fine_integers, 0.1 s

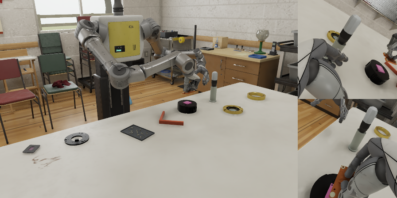R 476 220 125, -24 -2 -97, -6 100 0, 1, tips 18 39 123, 19 63 124, 7 49 68, -11 47 61. L 300 458 121, 12 -89 -43, -98 -18 11, 104, tips 9 10 133, 25 -112 135, 6 -113 135, -11 -113 131. Base. Camera 1480 -739 583, -78 52 -35, 56 83 -2
47570,21959,12460,917,-28925,125,86,1764,3878,12317,1862,6302,12425,718,4868,6779,-1068,4667,6080,30048,45836,12060,17105,-13277,9748,10370,876,996,13308,2486,-11245,13485,648,-11261,13530,-1134,-11321,13130,0,0,0

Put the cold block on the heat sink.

47355,21918,10054,903,-28934,108,0,2172,5215,11745,2156,5011,11722,717,4872,6844,-1066,4671,6073,29729,45923,12114,17115,-13289,9741,10370,877,991,13309,2491,-11245,13485,653,-11258,13531,-1134,-11320,13130,1,16,-1
